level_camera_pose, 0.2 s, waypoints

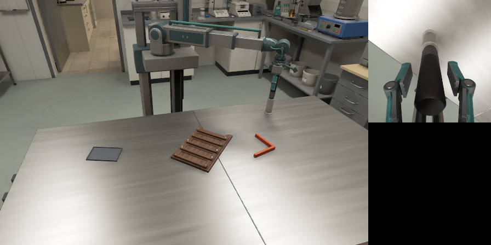R 527 591 1300, 0 100 0, -49 0 -87, 54. Base. Camera 773, 0 55 84, 100 0 0
R632648575500600500451500413054 B500500500

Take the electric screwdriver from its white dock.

hold
